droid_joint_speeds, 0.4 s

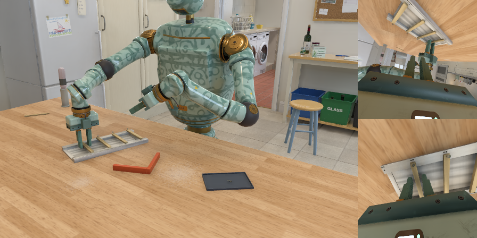R joints 81 10 -71 49 98 -107 -4, 633 -123 787, -1 -1 -100, -96 28 1, 24. L joints 49 30 -36 112 97 -81 2, 511 31 925, 21 -80 -56, 96 28 -4, 13. Torso joints 247. Base. Camera 1316 823 1286, -76 -55 -33, -59 81 1

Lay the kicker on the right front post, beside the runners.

[0.07, 0.03, 0.02, 0.09, 0.11, -0.15, 0.12, 0.78, 0.00, 0.00, 0.00, 0.00, 0.00, 0.00, 0.00, 0.88, 0.000, 0.000, 0.000, 0.000]
